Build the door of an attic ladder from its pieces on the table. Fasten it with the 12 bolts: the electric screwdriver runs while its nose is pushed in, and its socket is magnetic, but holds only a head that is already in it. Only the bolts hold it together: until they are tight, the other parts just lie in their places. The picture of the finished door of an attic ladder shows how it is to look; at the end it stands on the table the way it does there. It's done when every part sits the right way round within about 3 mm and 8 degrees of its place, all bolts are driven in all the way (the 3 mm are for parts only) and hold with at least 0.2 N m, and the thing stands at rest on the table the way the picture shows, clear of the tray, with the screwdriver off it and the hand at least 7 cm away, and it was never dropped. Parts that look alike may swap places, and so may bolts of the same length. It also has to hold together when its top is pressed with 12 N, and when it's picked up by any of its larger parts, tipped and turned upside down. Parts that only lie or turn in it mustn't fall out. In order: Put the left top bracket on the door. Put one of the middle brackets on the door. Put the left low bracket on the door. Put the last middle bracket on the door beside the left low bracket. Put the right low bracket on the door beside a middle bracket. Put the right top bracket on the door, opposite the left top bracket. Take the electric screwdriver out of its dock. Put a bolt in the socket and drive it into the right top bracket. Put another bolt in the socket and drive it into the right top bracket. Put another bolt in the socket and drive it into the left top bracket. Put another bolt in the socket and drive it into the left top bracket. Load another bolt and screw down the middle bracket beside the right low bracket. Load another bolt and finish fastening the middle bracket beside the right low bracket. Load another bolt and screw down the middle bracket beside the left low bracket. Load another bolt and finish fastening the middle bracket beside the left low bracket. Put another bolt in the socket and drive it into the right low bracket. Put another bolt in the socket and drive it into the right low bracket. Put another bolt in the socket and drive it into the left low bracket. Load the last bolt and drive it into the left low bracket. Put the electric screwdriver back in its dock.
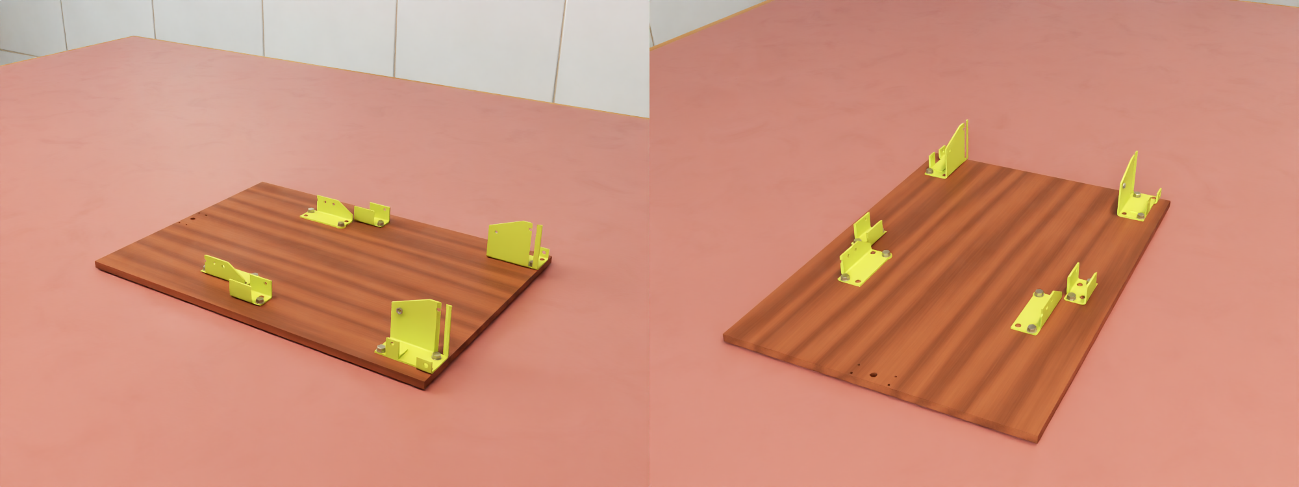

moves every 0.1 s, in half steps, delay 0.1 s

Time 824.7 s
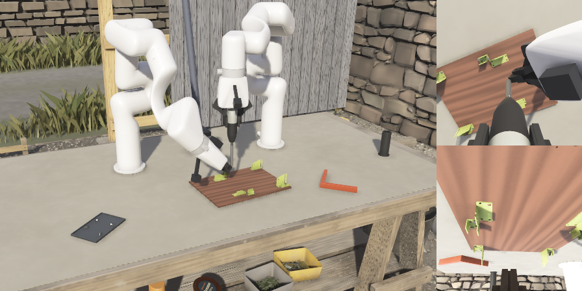C521 R514663626558570542441501581000e433552667 L517622630500600500401500488034e556553729

hold
hold
hold
hold
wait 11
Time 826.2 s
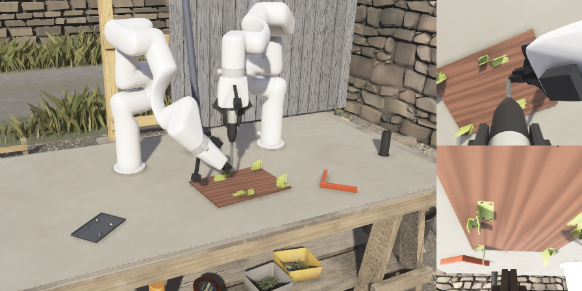C521 R514663626558570542441501581000e433552667 L517622630500600500401500488034e556553729

hold
hold
hold
hold
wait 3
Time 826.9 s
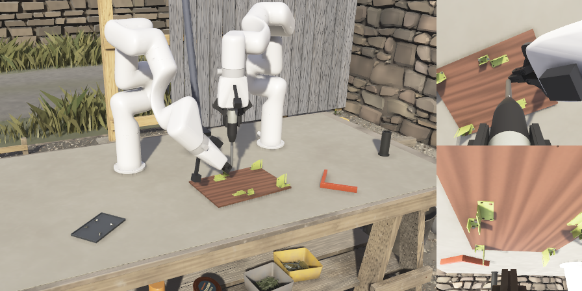C521 R514663626558570542441501581000e433552667 L517622629500600500401500488034e556553729

hold
hold
hold
hold
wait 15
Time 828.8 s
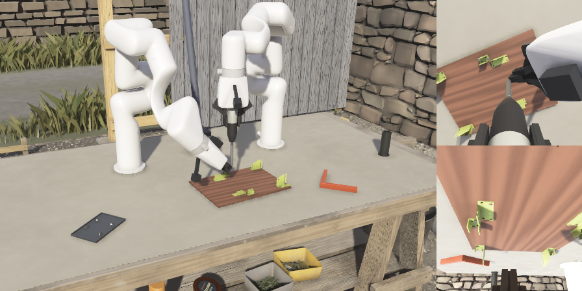C521 R514663626558570542441501581000e433552667 L517622629500600500401500488034e556553729

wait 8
R500500500500502500516
hold
R499500502500500500500
hold
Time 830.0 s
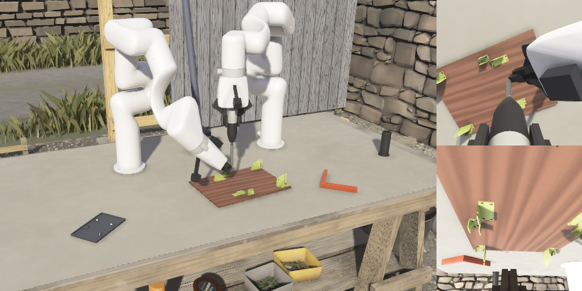C521 R514663626558570541442501581004e433551668 L517622630500600500401500488034e556553729

R500500500
hold
hold
R498498499
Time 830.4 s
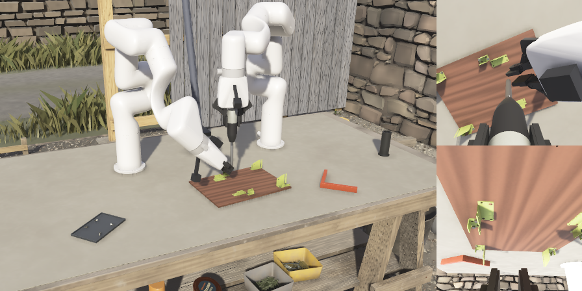C521 R514663626558570541441501581016e433551668 L517622630500600500401500488034e556553729

R493496496
R490494492
R487496491
R490496492
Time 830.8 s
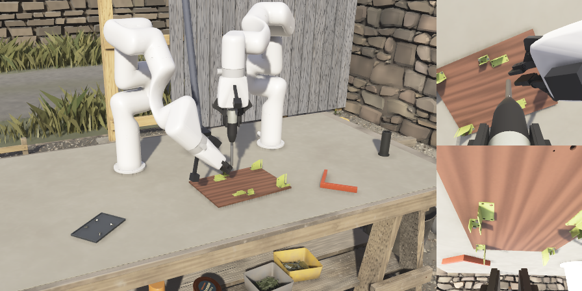C521 R512662625558570542441501581016e432551668 L517622630500600500401500488034e556553729

R490496492 L501500503
R496496498500498500500 L500502512500496500500
R498498499496496498500 L498506524500494500500
R501502503490490492500 L497510542500490500500
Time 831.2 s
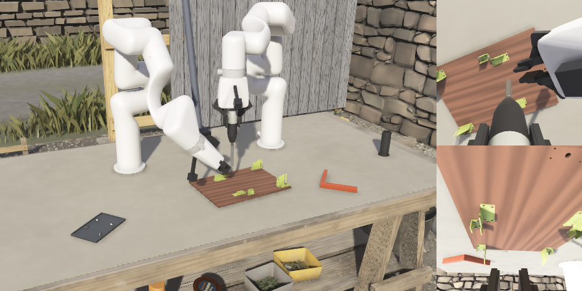C521 R511661624558570541440502580016e432551668 L517623632500600500401500485034e556552731

R502504505483482489500 L499516556500486500500
R504504509473472483500 L501520569500482500500
R506504510465462476500 L498522574500482500500
R505506512460456473500 L497524576500482500500
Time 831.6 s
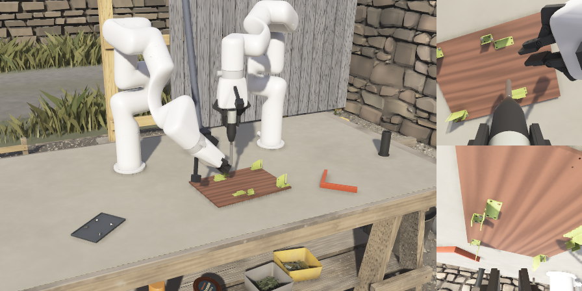C521 R511662626559570540428523566016e432551669 L517627645500600500403500474034e562549741

R503506511456454471500 L498524579501482498500
R504506514455452470500 L501524569500482500500
R506508515455450470500 L499528564500484500500
R506508515455450470500 L501532548502488501500
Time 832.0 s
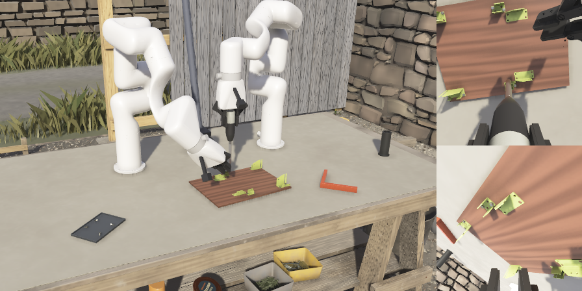C521 R512664629560570538420554525016e431551670 L517633660500600500408500462034e567548751

R505506512455454470500 L500532530502494501500
R504508514454452472500 L501528514
R507506513454452472500 L499520506
R505506512454450472500 L500510500
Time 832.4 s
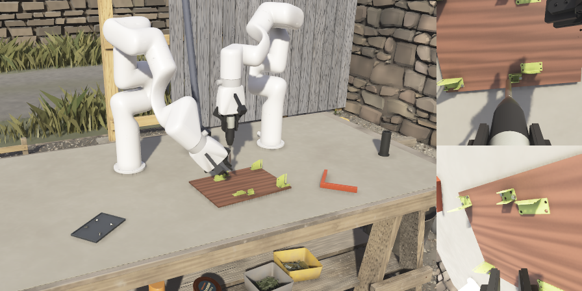C521 R513665631561570536432570478016e431550671 L517639664500600500409500459034e568548753

R504508514453450474500
R506508515451450473500
R506506515453452474500 L500496500498498499500
R504508514453452474500
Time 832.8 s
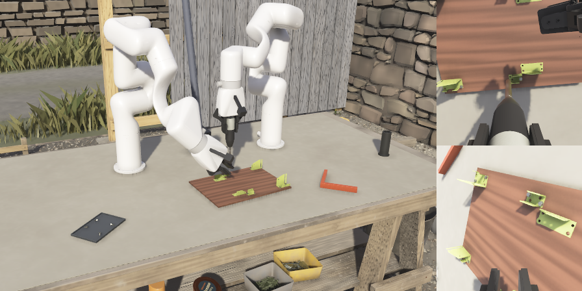C521 R514667634562571534462565434016e431550672 L517640664500600500409500459034e568548753

R504508514453452474500 L500498500500500500500
R504508514452452476500
R505506512452450476500
R505508512452450476500
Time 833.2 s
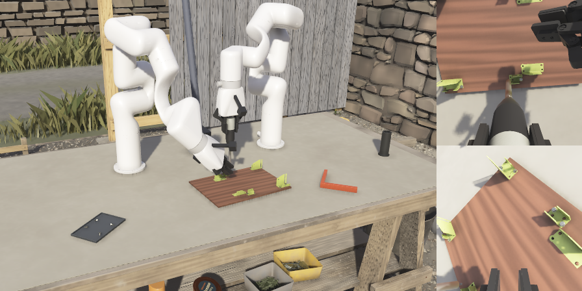C521 R515668636563570532500541409016e431550673 L517640664500600500409500459034e568548753

R505510512454452477500
R505512512456458480500
R504518509462462481500
R502530508473472487500
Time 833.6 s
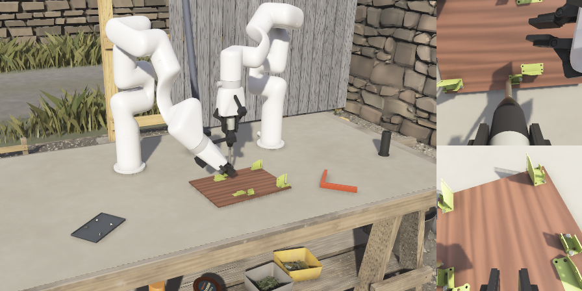C521 R516671639564571530533509406016e432550672 L517640664500600500409500459034e568548753

R500538504483484493500
R501536503491492495500
R499530502
R501516498
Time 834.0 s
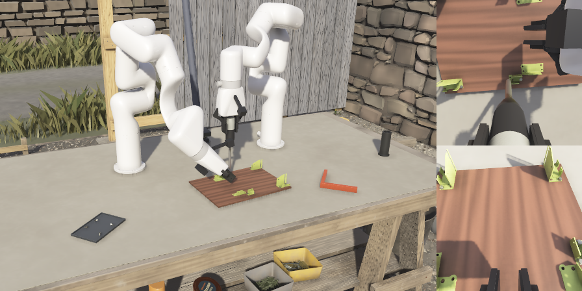C521 R516678639565570529541500409016e437552668 L517640664500600500409500459034e568548753

R500508500
hold
hold
hold
hold
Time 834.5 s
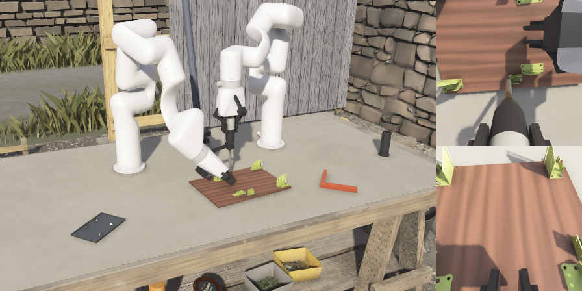C521 R516679639565570529541500409016e438553667 L517640664500600500409500459034e568548753

hold
hold
hold
hold
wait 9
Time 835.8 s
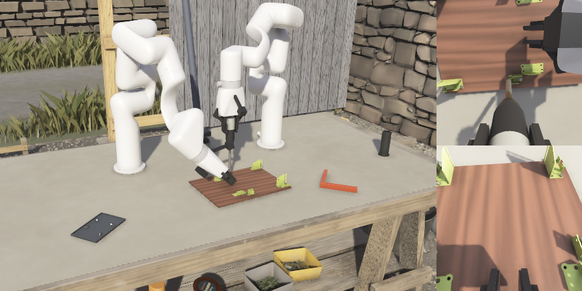C521 R516679639565570529541500409016e438553667 L517640664500600500409500459034e568548753

hold
hold
hold
hold
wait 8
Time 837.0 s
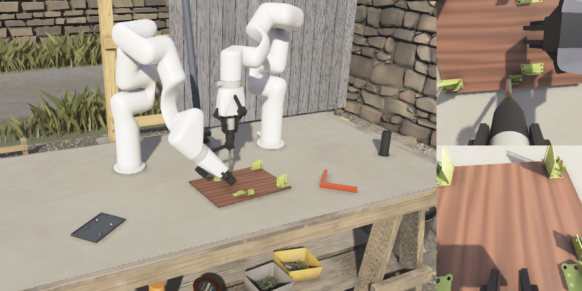C521 R516679639565570529541500409016e438553667 L517640664500600500409500459034e568548753

hold
hold
hold
hold
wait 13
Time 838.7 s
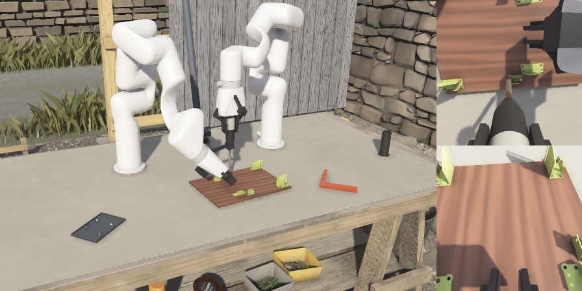C521 R516679639565570529541500409016e438553667 L517640664500600500409500459034e568548753

hold
hold
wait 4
R501504498 L497504501
R501510498 L497512501
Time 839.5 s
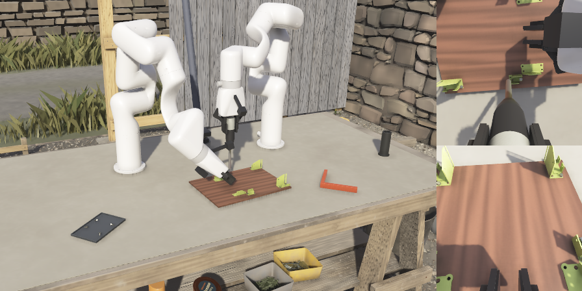C521 R516679639565570529541500409016e438553667 L517640664500600500409500459034e568548753

R501514498 L496518503
R500510500 L498516499
R502506501 L498512499
R502506501 L498510499
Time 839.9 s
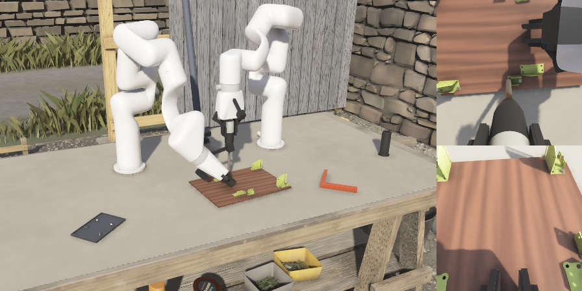C521 R516682639565570529541500409016e439554665 L516644664500600500409500459034e567548751

R499506502 L498504499
L498502499
R497504501 L500502500
hold
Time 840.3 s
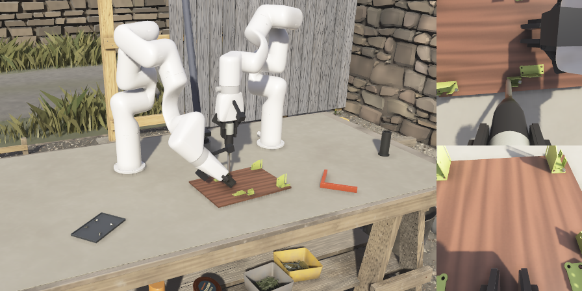C521 R516682639565570529541500409016e440554665 L516645664500600500409500459034e567548751

L502500501
L500500500
L500502500
hold
L500504500
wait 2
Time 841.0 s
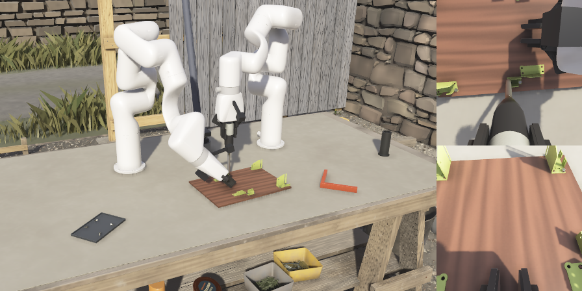C521 R516682639565570529541500409016e440554665 L516645664500600500409500459034e567548750

hold
hold
hold
hold
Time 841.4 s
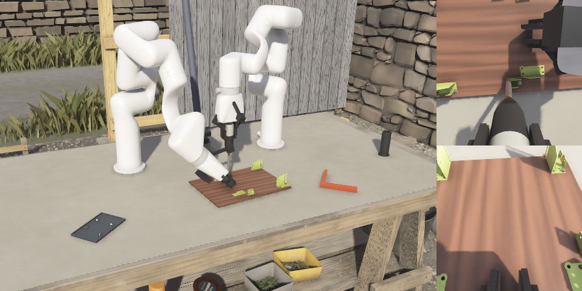C521 R516682639565570529541500409016e440554665 L516646664500600500409500459034e567548750

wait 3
R497506501 L500502500
L499504502
R497508501 L499506502
L501508503
R496510503 L501512503
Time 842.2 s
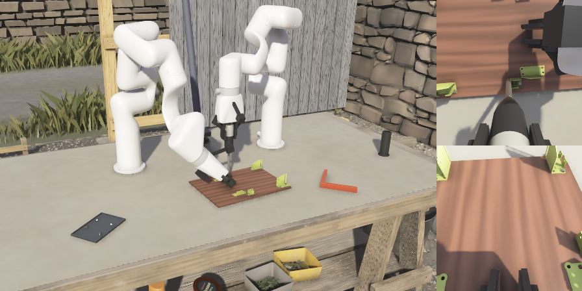C521 R516682639565570529541500409016e440554665 L516646664501600500409500459034e566548750

L501514503
L501512503
L501512503
hold
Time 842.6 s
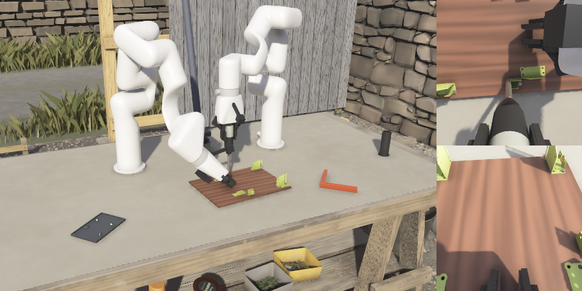C521 R516682639565570529541500409016e440554665 L516647664501600500409500459034e566548750

hold
hold
hold
hold
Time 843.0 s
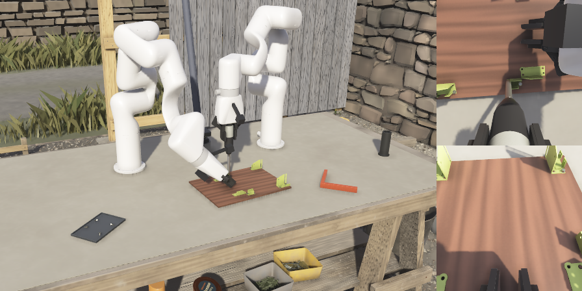C521 R516682639565570529541500409016e440554665 L516647664501600500409501459034e566548750

hold
L502512505
hold
hold
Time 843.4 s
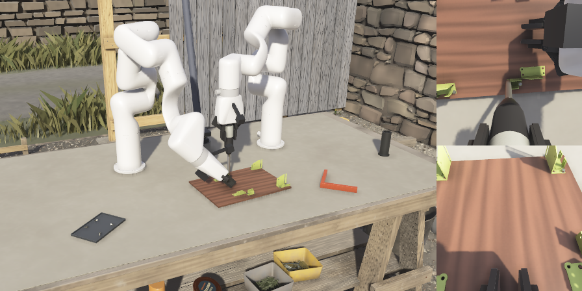C521 R516682639565570529541500409016e440554665 L516647664501600499409500459034e566548750

L503512504
hold
hold
hold
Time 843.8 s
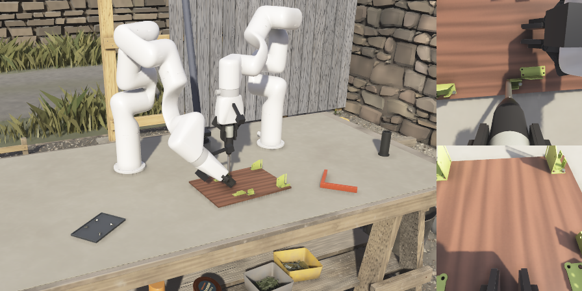C521 R516682639565570529541500409016e440554665 L516647664500600499409500459034e566548750

L503512504
hold
hold
hold
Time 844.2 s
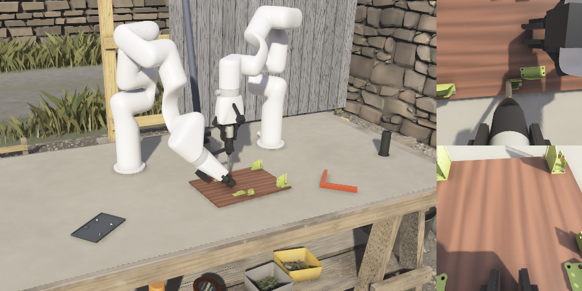C521 R516682639565570529541500409016e440554665 L516648664500600499409500459034e566548750

hold
L503512504
hold
hold
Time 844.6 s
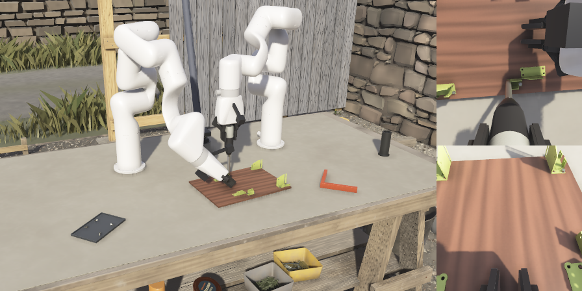C521 R516682639565570529541500409016e440554665 L516648664500600499409500459034e566548750

L503512504
hold
hold
L503512504
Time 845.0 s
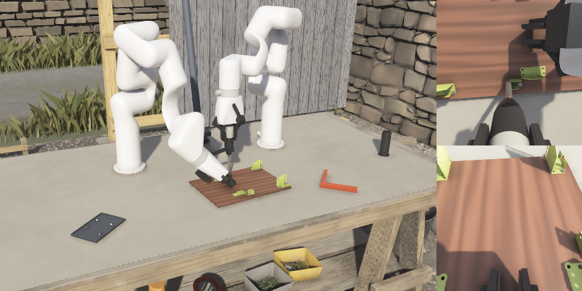C521 R516682639565570529541500409016e440554665 L516648664500600500409500459034e566548750

hold
hold
L503512504
hold
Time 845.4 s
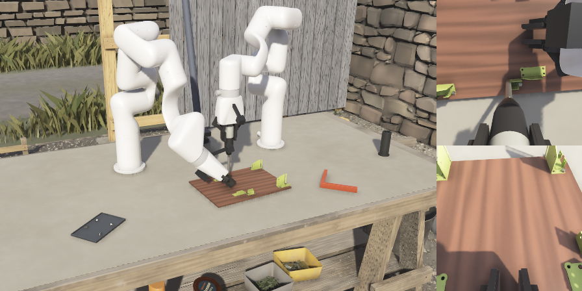C521 R516682639565570529541500409016e440554665 L516648664500600499409500459034e566548750

hold
hold
hold
hold
